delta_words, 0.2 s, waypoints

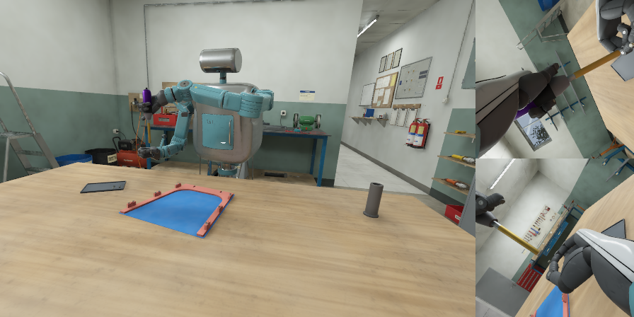R -365 208 910, 57 -19 -80, -82 0 -58, 0, tips 18 40 106, 19 52 108, 7 45 62. L -406 38 874, -59 37 -72, 76 -4 -65, 0, tips 65 -96 79, 21 -30 76, 5 -27 63. Base. Camera 353, 1 24 97, 100 -4 0

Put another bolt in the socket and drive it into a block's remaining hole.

R right 0t501505498i501495497m500500501 L right 1 down 1 tipaway 0 open 1t500501501i501500491m500494495
